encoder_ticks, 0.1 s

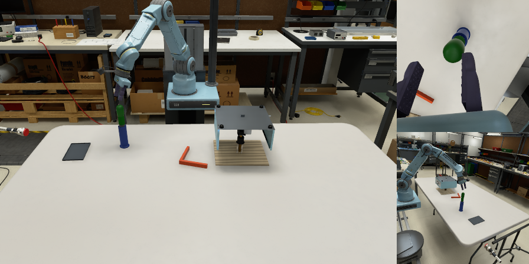R joints 28 29 -1 95 -30 45 -147, 551 -312 274, 19 -33 -93, -87 -49 0, 50. Torso joints 513. Base. Camera 1881 10 811, -87 4 -49, 4 100 1
2368,2377,2038,3132,1711,2555,379,50,513,0,0,2048

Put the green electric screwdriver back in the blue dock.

done
